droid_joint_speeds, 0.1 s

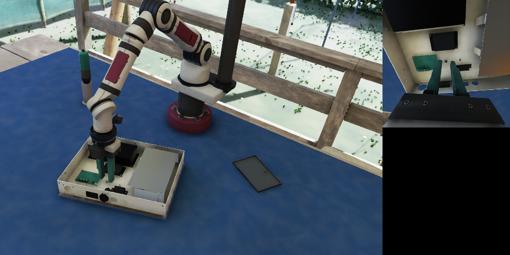R joints 0 47 91 -12 49 -24, 448 -2 40, 0 0 -100, -18 98 0, 21. Camera 969 546 768, -71 -39 -58, -54 84 9

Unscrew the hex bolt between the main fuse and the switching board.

[0.01, 0.01, -0.03, 0.02, 0.04, 1.67, 0.74]
